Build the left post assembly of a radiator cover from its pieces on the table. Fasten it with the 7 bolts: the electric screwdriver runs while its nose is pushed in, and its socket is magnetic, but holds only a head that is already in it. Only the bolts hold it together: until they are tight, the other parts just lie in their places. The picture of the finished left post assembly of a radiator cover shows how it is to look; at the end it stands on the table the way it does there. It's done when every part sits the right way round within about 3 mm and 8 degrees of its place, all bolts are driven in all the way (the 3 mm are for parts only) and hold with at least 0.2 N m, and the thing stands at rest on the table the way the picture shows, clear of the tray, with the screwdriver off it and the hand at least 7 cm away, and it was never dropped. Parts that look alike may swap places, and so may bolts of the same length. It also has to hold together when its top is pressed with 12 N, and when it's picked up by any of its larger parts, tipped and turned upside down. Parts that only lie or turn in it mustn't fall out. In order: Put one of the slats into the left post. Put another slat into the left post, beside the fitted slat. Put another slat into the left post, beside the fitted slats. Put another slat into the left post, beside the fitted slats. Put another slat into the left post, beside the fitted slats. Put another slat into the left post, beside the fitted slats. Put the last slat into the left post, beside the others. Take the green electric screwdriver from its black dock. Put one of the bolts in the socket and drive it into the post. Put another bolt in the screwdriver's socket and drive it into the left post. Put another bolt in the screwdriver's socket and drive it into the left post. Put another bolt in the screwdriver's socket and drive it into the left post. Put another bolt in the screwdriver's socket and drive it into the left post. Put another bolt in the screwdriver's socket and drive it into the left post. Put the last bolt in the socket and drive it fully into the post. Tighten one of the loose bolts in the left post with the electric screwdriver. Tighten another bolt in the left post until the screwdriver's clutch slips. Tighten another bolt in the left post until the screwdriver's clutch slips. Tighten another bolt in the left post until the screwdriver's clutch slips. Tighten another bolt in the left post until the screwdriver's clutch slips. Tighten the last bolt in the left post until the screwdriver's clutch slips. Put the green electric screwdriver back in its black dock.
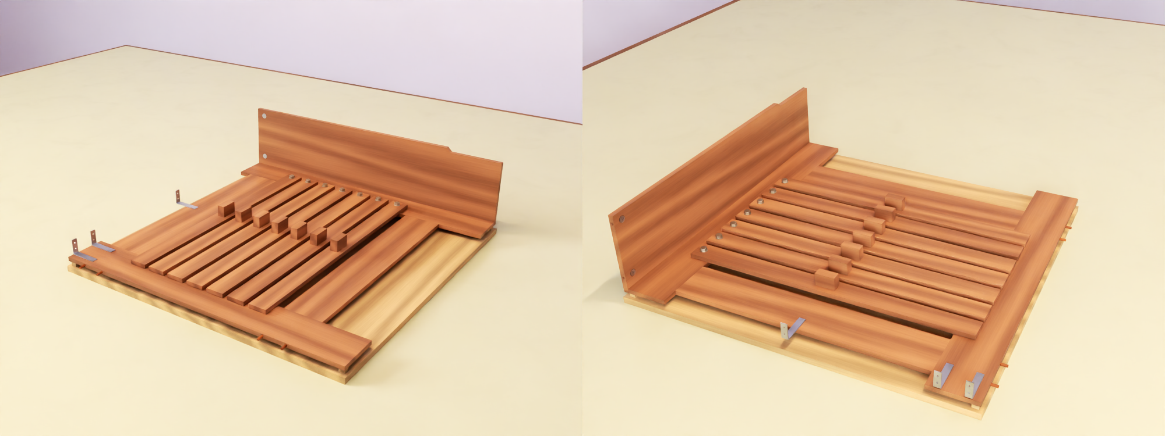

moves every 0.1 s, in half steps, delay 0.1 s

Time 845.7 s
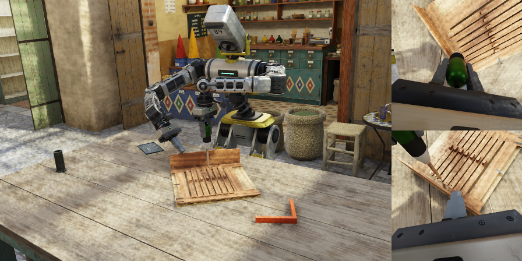C517 R478645634557570457440500420000e441600729 L504628631499600499440499420036e576575628

L498502501
L503502501
L506502501
L507502500
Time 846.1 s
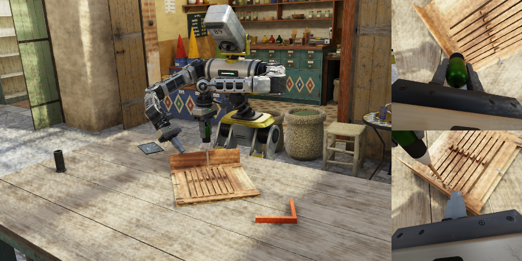C517 R478645634557570457440500420000e441600729 L504628631499600499440499420036e576575628

L506502498
hold
hold
L498502501
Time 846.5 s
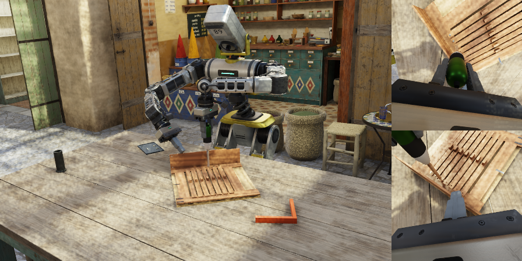C517 R478645634557570457440500420000e441600729 L504628631499600499440498420036e577576628

L496500500
hold
hold
hold
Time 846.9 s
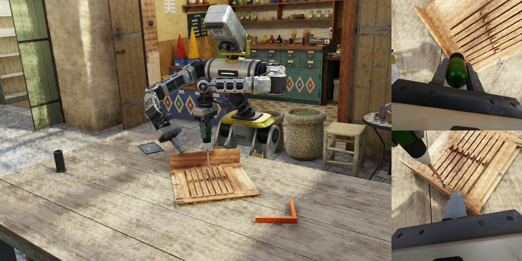C517 R478645634557570457440500420000e441600729 L504628631500600499440499420036e576575628

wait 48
L498498501
L497496499
L497498499
hold
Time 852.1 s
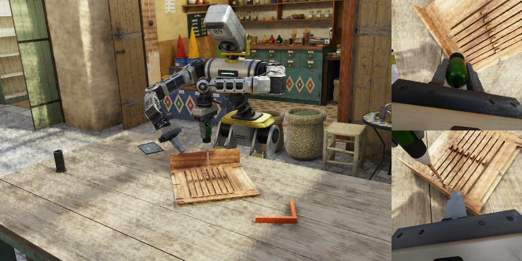C517 R478645634557570457440500420000e441600729 L504628631500600499440499420036e576575628

L503500501
L504500500
L504500500
L504500500
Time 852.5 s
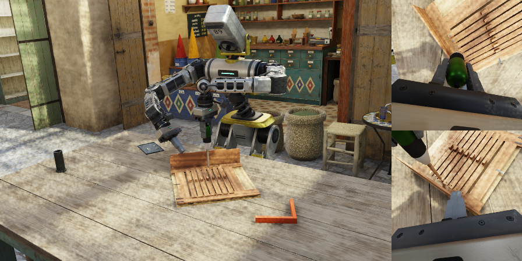C517 R478645634557570457440500420000e441600729 L504628631499600499440499420036e576575628

hold
hold
L499500498
L496498498
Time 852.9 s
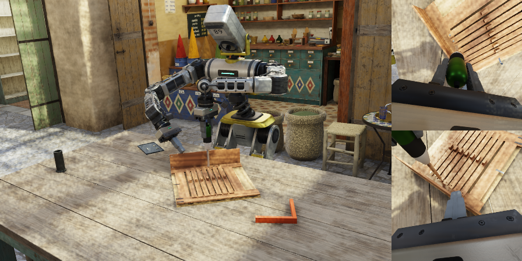C517 R478645634557570457440500420000e441600729 L504628631499600499440499420036e577576628

L496500498
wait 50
L500502500
L500506500
L500508500
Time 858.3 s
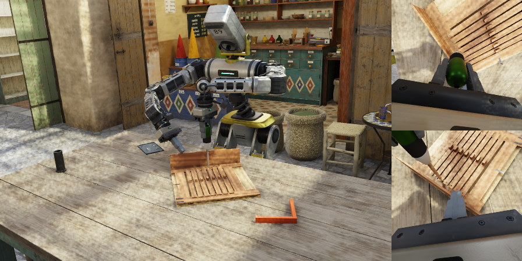C517 R478645634557570457440500420000e441600729 L504628631500600499440499420036e576576628

L500510500
L500510500
L500512500
L500512500
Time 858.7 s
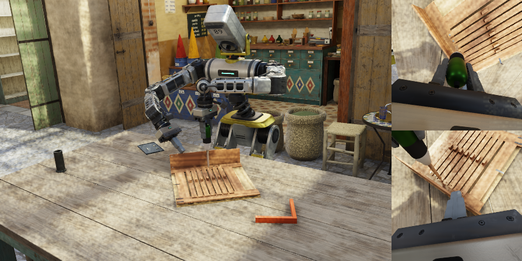C517 R478645634556570457440499420000e441600729 L504629631500600499440499420036e576576628

L501512502
L500512500
L500512500
hold
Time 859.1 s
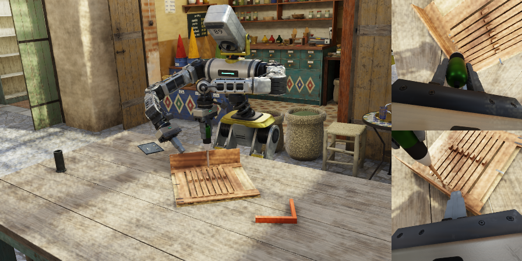C517 R478645634556570457440499420000e441600729 L504629631500600499440499420036e576576628

hold
hold
hold
hold
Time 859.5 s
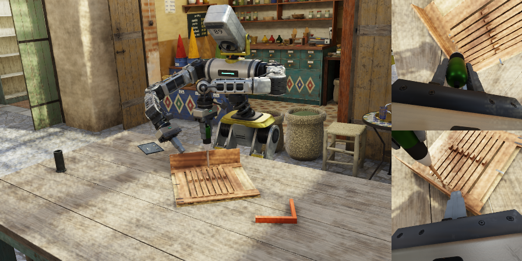C517 R478645634556570457440499420000e441600729 L504629631500600499440499420036e576576628

hold
hold
hold
hold
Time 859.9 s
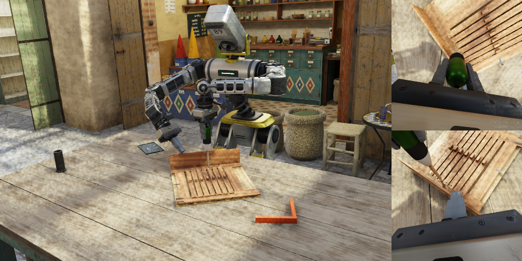C517 R478645634556570457440499420000e441600729 L504629631500600499440499420036e576576628

hold
hold
hold
L500506500
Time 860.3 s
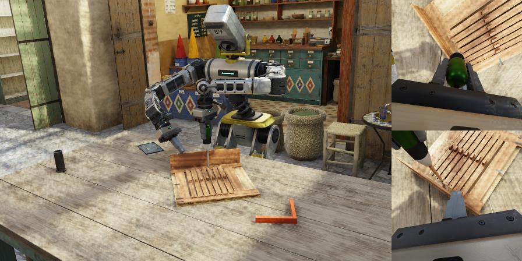C517 R478645634556570457440499420000e441600729 L504629631500600499440499420036e576576628

L500502500
L500500500
hold
L500502500
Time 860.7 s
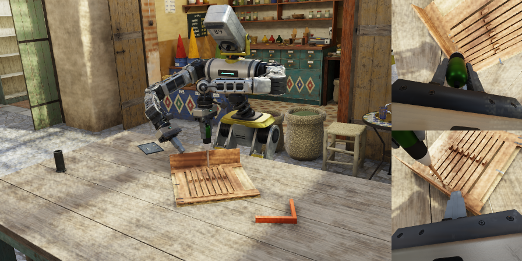C517 R478645634556570457440500420000e441600729 L504629631500600499440499420036e576576628

hold
hold
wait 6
L500496500
L501484502
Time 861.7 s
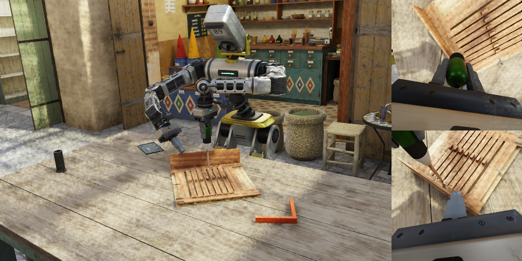C517 R478645634557570457440500420000e441600729 L504629631500600499440499420036e576576628

L500472500
L500466500
L498476501
L497488499
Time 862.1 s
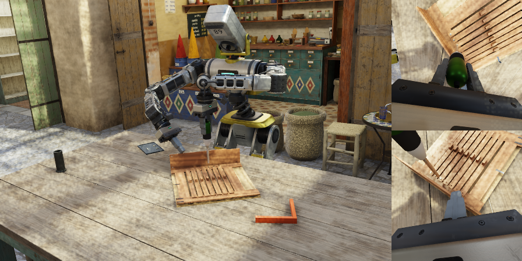C517 R478645634557570457440500420000e441600729 L504623631500600499440499420036e576574628

L499496498
hold
hold
hold
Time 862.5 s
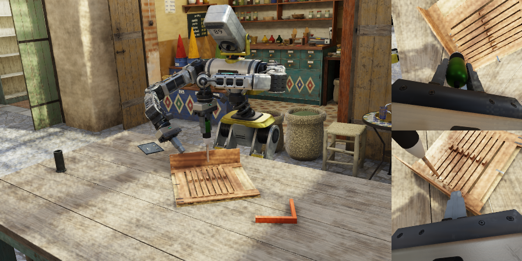C517 R478645634557570457440500420000e441600729 L504623631500600499440499420036e576574628

hold
hold
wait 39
R501490502
R499468503
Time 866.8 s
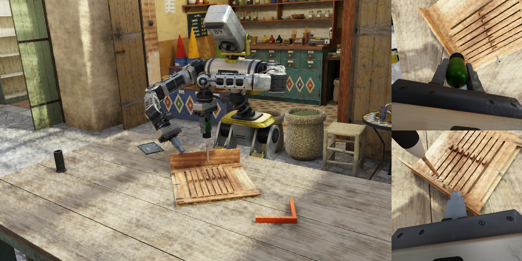C517 R478645634557570457440500420000e441600729 L504623631500600499440499420036e576574628

R489464512502520503500
R475484528508546509514
R466502539511560510506
R462510544512564507492
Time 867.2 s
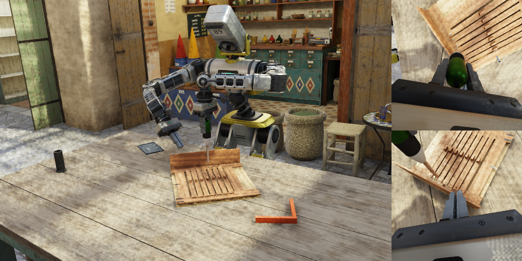C517 R474640638542575449423500436014e434592738 L504623631500600499440499420036e576574628

R460514545513568506500
R457516544515570505505
R457516544516570502500
R459516548514570500500
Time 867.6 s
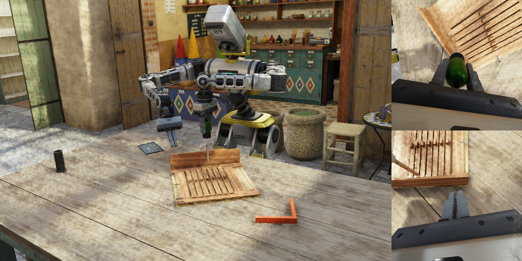C517 R466643647515581443403500475005e430588744 L504623631500600499440499420036e576574628

R462518551516570499500
R459516550516570499504
R462518551516570495500
R465520553515570493500
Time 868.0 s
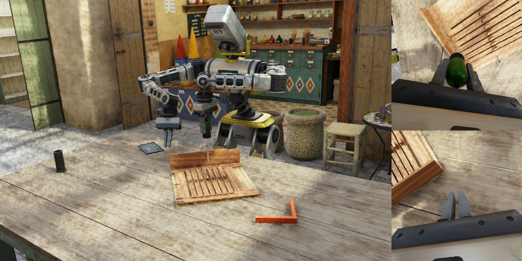C517 R457647658486587452404500527008e430589746 L504623631500600499440499420036e576574628

R465520553513570491500
R467516552512570490500e502504499
R468518554511570488500
R470516557511570488503
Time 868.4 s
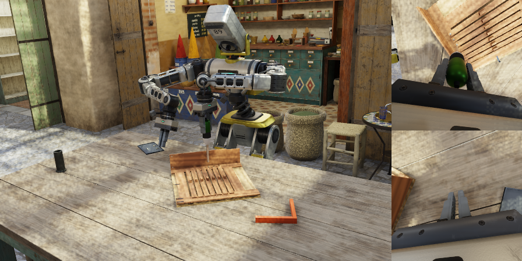C517 R450651669472592473431501572008e430591747 L504623631500600499440499420036e576574628

R472518561509570485500
R473518558505570485500
R473518553503568486500
R473518551502568484500
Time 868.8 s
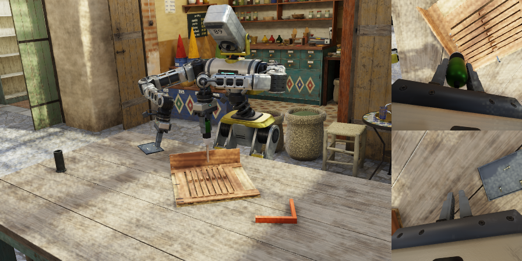C517 R443654682474596494478501598011e429594751 L504623631500600499440499420036e576574628

R475516550499570484500e493502538
R476514551497570485503
R475512547496568486500
R476516544493568485500
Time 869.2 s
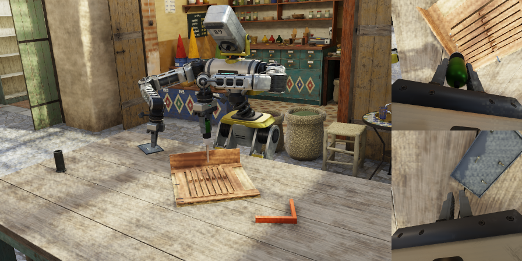C517 R438658693485599504531500595014e428595760 L504623631500600500440499420036e576574628

R475518542491566487500
R474516541491562489500
R480512535493550493500
R486508523494534494504
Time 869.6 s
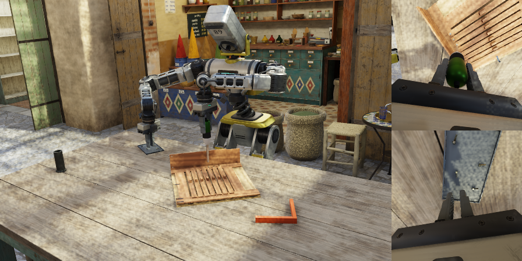C517 R432662703497600503573500568014e428596772 L504623631499600499440499420036e576574628

R493506512496520498500
hold
R500500500500500500500
hold
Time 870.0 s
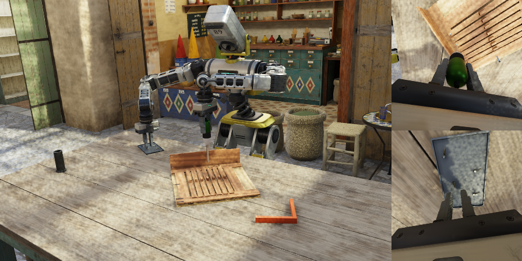C517 R430663706500600500584500554018e428595777 L504623631500600499440499420036e576574628

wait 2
R500500500500500500503
hold
R500500500500500500494
hold
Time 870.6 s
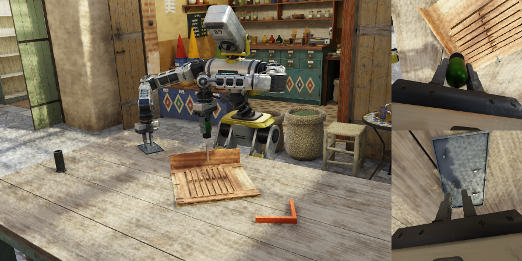C517 R430663706500600500584500555021e428595777 L504623631500600499440499420036e576574628

hold
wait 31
R499502503500498500496
R495510508500494500500
R492516510500492500500
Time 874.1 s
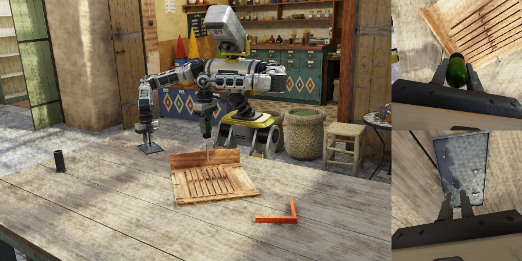C517 R430663706500600500583500555011e428595777 L504623631500600499440499420036e576574628

R494516509500494500500
R498514504500496500500
R499512503
R500510500500500500503
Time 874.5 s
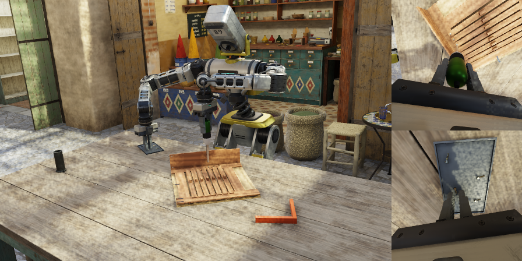C517 R429667708500600500581500559011e429596778 L504623631500600499440499420036e576574628

R500506500
R500502500500500500496
R500500500500500500486
hold
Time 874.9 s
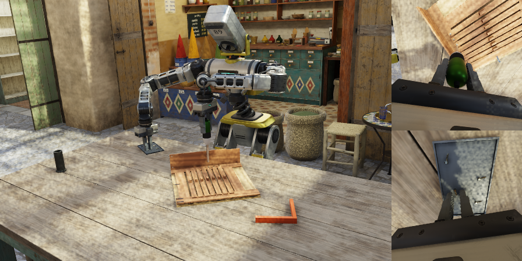C517 R429668708500600500581500559014e429596778 L504623631500600499440499420036e576574628

hold
hold
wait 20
R500496500500498500500 L500492500
R494478502500494500500 L498472501
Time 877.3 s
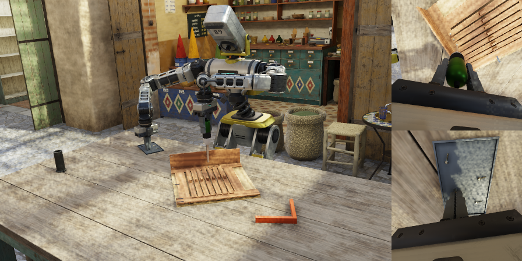C517 R429668708500600500581500559002e429596778 L504623631500600499440499420036e576574628

R483462499502484503500 L497448502
R461470494507460507500 L496428505e492460505
R440488491511438510500 L491420513501500502500
R432494491510430512500 L471434540505500508500
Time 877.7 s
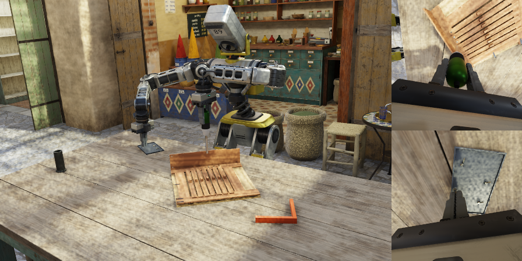C517 R423662707496600503566500576002e428594777 L503611632499600500440499420036e575569629

R431494490507430515500 L452456566511500514500
R431492490504430517500 L443480582514500517500
R433492488502428518500e496486498 L437498586515500519500e466506510
R435492487502428518500 L434500586515500519500
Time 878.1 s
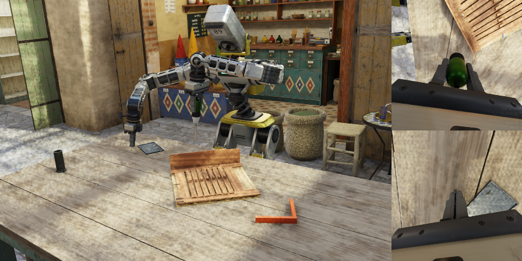C517 R408660705483599503518500598002e428593773 L492603647488599508440499420036e569566630

R441492486499428517500 L433494584515500519500
R452494488496428517500 L434492586516500521500
R461496492494428516500 L433494588516500521500
R473496496493428514500 L432494589516500521500e454508520
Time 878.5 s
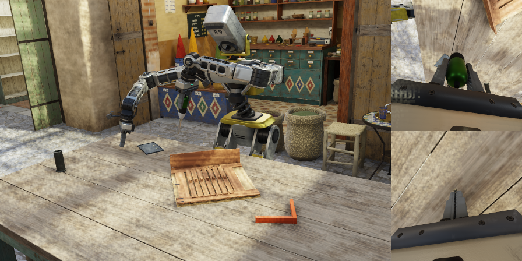C517 R395659702473596489463500593002e427591775 L478602666474595519440499420036e560568633

R484496498490428514500 L432494589515500519500
R497496499489428512500 L434496586513500520500
R508496502488428510500 L433502581513500520500
R519494504487428509500 L440514577515500519500
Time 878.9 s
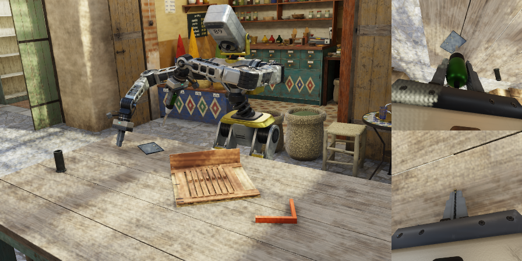C517 R393658702476591467420500560002e428589784 L463602685461587529440499420036e549571639

R529492508484430508500 L450530566513500516500e469530522
R541494512483430504500e512490540 L471550540507500510500
R553494516484428501500 L486560516
R562492519484426501500 L488556510
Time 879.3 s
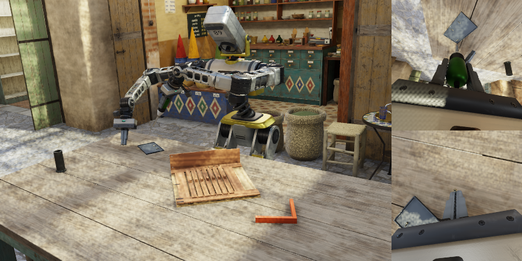C517 R400657704495585448401500511002e431588794 L453610698453581535440499420036e542577644

R570498524484426498500 L483550514
R573496524485428495500 L478538514
R574496526484428494500 L480528513
R571496528485428491500 L488514508
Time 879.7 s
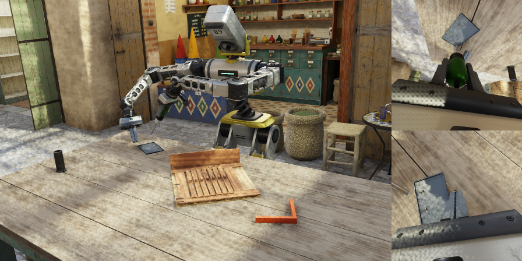C517 R417656709530577444412500452002e433587799 L449621701453581535440499420036e538583647

R564496530488434489500
R550496522492448491500
R534498516494464494500
R517498508498482497500
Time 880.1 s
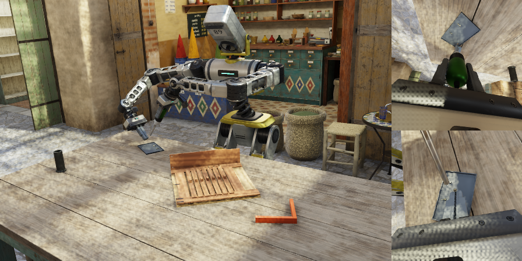C517 R428655714555571456438500422002e432589796 L448622701453581535440499420036e538583648

R505500504500494500500
hold
R500500500
hold
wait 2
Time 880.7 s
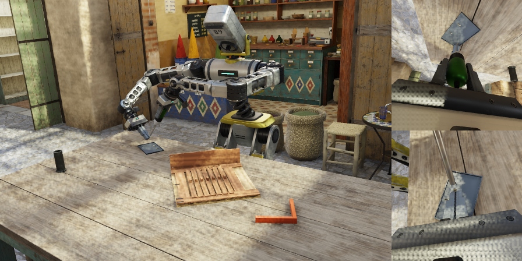C517 R429655715556571457440500420002e432589796 L448622701453581535440499420036e538583648

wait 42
L497502502
L493504504
R500498500 L493504504
L495504503
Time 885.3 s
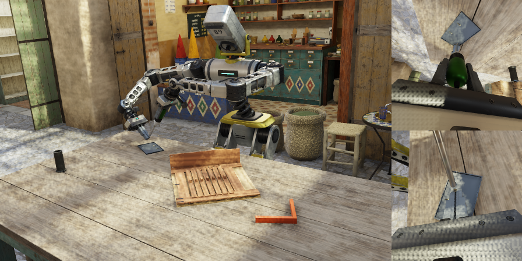C517 R429655715556571457440500420002e432589796 L447623702453581535440499420036e537584648

L497504502
L498504501
L498502501
L497502502
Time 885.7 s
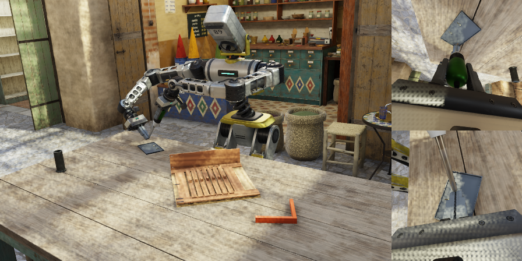C517 R429655715556571458440500420002e432589796 L447624702453581535440499420036e536585649

L497500502
hold
L497498499
L501500497
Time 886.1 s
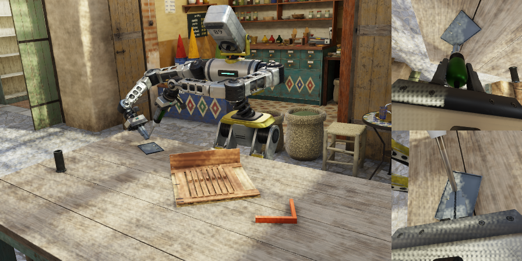C517 R429655715556571458440500420002e432589796 L446624702453581535440499420036e536585649

L502502496
L503504498
L503504498500498500500
L503502501
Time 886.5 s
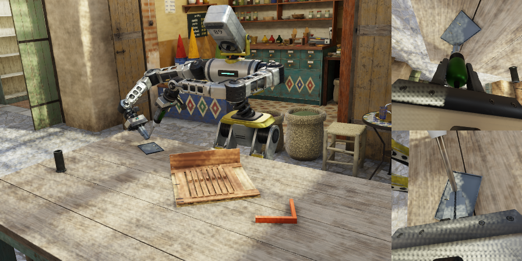C517 R429655715556571458440500420002e432589796 L447624702452580535440499420036e537585649

L502500503
L500498504
L498496504
L497496502
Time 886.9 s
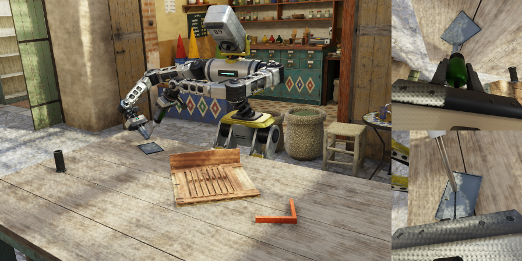C517 R429655715556571458440500420002e432589796 L447624702452581535440499420036e537585649

L496498500
hold
L499500498
L502502499
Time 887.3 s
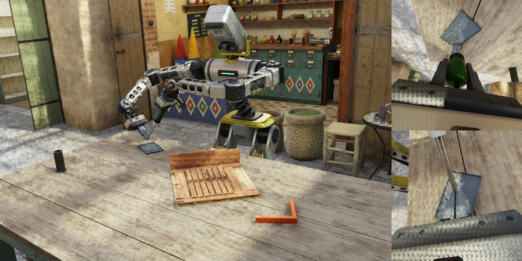C517 R429655715556571457440500420002e432589796 L446624702453581535440500420036e536585649

hold
L500502500
R500498500499500498500 L498504501
L496506505
